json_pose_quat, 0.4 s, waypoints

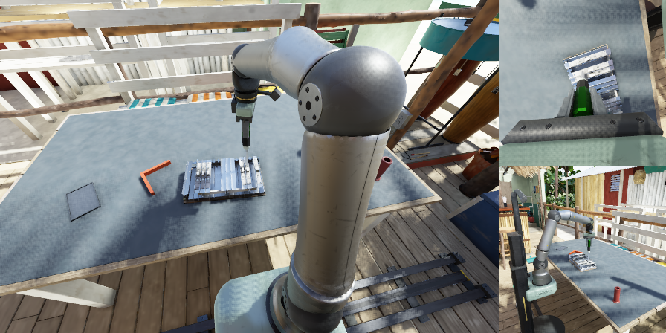R 524 39 233, 0 1 -100, -95 32 0, 27. Base. Camera 10 134 630, 66 -14 -74, -20 -98 0
{"arm": {"position": [0.524, 0.039, 0.233], "rotation": [0.002, -0.583, 0.812, 0.002], "gripper": 0.027}, "base": [0.000, 0.000, 0.000]}

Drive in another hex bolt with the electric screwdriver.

{"arm": {"position": [0.524, 0.039, 0.227], "rotation": [0.004, -0.584, 0.811, -0.002], "gripper": 0.000}}
